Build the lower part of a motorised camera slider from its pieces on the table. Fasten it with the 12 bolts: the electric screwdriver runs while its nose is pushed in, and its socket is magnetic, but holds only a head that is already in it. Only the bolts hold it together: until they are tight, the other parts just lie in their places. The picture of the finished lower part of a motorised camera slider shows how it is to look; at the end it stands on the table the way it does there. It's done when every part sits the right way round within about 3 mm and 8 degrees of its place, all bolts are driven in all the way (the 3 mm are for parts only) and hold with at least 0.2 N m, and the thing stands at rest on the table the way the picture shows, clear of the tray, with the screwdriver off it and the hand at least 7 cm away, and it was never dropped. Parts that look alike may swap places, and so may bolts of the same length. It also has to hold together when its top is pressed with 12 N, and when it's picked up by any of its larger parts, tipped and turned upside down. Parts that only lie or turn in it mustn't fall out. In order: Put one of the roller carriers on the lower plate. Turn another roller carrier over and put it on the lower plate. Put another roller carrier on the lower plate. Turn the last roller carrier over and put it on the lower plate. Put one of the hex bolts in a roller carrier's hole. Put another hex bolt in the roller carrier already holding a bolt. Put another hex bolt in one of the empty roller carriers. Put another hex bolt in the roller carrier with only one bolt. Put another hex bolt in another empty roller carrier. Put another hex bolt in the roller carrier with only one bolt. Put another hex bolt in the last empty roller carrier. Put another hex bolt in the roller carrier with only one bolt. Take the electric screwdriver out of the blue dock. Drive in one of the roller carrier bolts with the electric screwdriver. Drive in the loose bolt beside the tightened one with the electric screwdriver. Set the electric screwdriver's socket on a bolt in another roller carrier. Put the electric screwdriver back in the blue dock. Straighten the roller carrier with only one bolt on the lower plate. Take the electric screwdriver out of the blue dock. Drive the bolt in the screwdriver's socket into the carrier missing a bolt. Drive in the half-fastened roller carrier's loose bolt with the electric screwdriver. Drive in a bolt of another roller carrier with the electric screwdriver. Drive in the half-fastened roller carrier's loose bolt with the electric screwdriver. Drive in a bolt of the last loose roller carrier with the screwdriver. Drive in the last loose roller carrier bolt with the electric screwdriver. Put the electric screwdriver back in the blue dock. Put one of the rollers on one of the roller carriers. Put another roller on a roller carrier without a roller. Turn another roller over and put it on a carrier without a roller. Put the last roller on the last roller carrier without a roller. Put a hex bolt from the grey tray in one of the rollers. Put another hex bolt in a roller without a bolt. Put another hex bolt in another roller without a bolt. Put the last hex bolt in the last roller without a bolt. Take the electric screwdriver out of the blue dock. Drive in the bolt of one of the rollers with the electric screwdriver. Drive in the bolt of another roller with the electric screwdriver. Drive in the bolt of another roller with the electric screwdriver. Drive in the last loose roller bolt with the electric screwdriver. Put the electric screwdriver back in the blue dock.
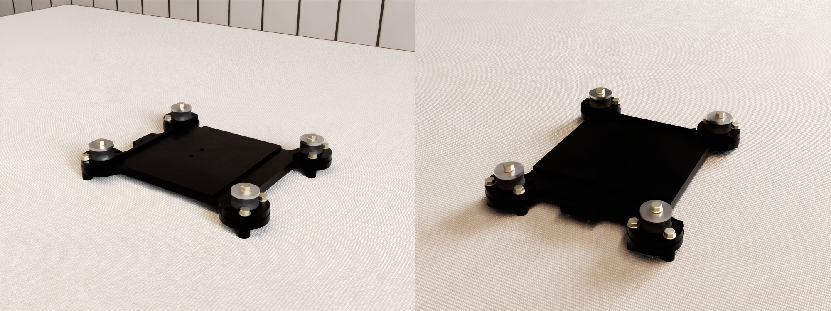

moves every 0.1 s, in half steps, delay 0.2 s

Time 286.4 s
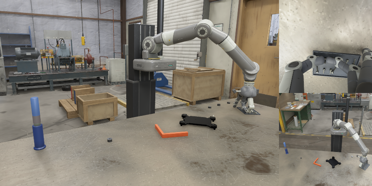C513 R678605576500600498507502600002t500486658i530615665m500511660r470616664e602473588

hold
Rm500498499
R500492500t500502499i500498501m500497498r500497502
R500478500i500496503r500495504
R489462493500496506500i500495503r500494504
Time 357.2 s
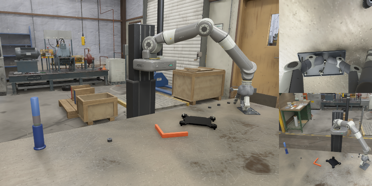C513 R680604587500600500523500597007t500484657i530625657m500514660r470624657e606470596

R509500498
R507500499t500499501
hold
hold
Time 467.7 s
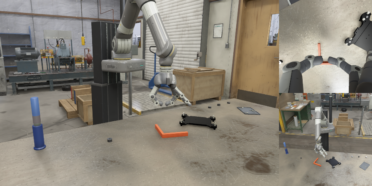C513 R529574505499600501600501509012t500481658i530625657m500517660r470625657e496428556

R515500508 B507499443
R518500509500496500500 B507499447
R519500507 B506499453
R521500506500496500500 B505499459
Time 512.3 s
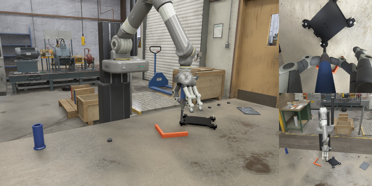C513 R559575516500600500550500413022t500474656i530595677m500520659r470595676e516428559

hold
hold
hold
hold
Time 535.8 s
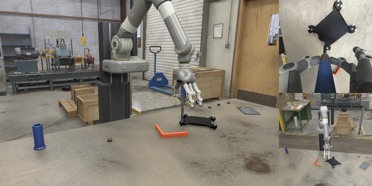C513 R561572523503600499552498414023t500474657i530595677m500520660r470595676e516424564

hold
hold
R500508500
hold
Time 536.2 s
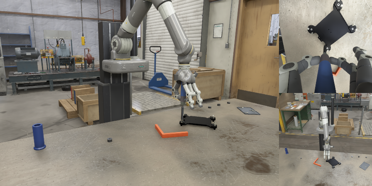C513 R561573523503600499552498414023t500474657i530595677m500520660r470595676e516424564

hold
R498506501
R498508501
hold
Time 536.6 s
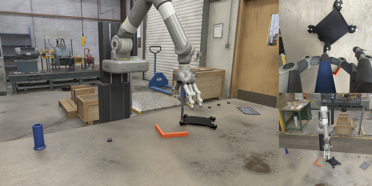C513 R561573523503600500552498414023t500474657i530595677m500520660r470595676e516424563

hold
hold
R498508501
hold
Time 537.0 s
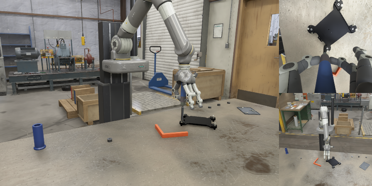C513 R561573523503600500552498414023t500474657i530595677m500520660r470595676e516424563

hold
hold
hold
hold
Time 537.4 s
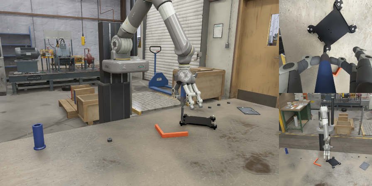C513 R561573523503600499552498414023t500474657i530595677m500520660r470595676e516425563

hold
R498508501
R498512501
R500516500
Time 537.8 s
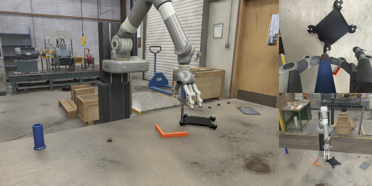C513 R561574523503600499552498414023t500474657i530595677m500520660r470595676e516425563

R500516500
R498518501
R498520501m500475486
R498520501
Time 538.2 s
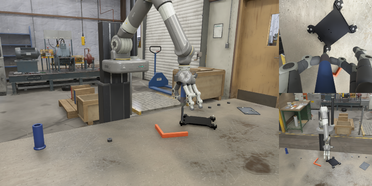C513 R561574523503600500552498414023t500474657i530595677m500520659r470595676e516425563

R498520501
R498522501
hold
hold
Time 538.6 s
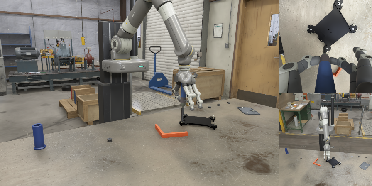C513 R561575523503600499552498414022t500474656i530595677m500520659r470595676e517425563

hold
R498522501
hold
R498522501
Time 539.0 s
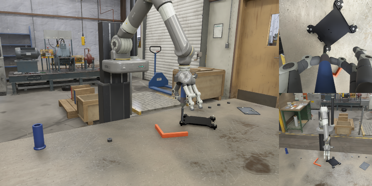C513 R561575523503600499552498414022t500474656i530595677m500520659r470595676e517426563

hold
hold
R498522501
hold
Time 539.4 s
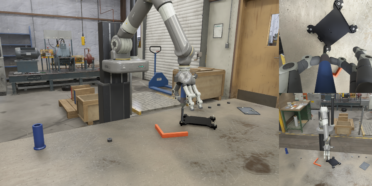C513 R561575523503600499552498415022t500474656i530595677m500520659r470595676e517426562

hold
hold
hold
hold
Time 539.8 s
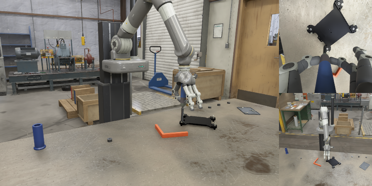C513 R561575523503600499552498414022t500474656i530595677m500520659r470595676e517426562

hold
hold
hold
hold
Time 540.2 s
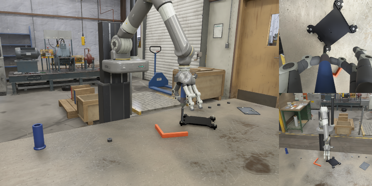C513 R561575523503600499552498414022t500474656i530595677m500520659r470595676e517426562

hold
hold
hold
hold
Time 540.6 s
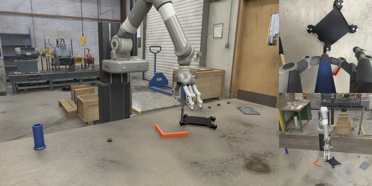C513 R561575523503600499552498414022t500474656i530595677m500520659r470595676e517426562

hold
hold
hold
hold
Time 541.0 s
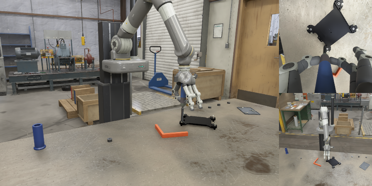C513 R561575523503600499552498414022t500474656i530595677m500520659r470595676e517426562

hold
hold
hold
hold
